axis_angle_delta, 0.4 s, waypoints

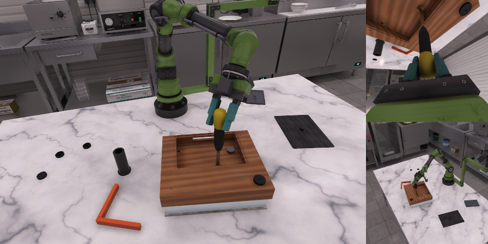R 503 55 248, 37 -44 -82, 76 64 0, 38. Camera 941 -127 592, -80 16 -58, 23 97 -5

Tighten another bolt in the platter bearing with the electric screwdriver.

position: 0.0 0.0 0.5; rotation: 0.98 0.02 0.18 0.1; gripper: 0.0
